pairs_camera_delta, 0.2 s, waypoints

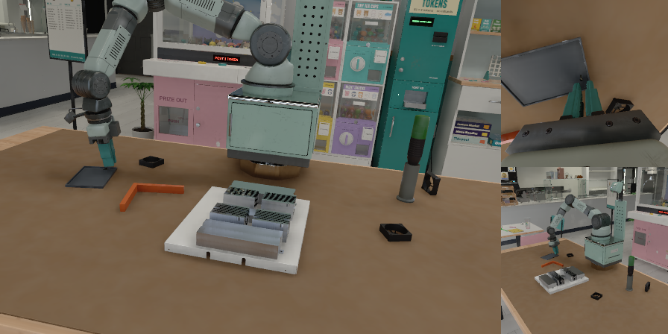R -406 -17 1169, 6 89 45, -1 -45 89, 11. Camera 428, 7 -94 -33

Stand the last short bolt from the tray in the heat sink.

position x=-3 y=+10 z=+1 rotation rx=-0.4 ry=+3.0 rz=+1.2
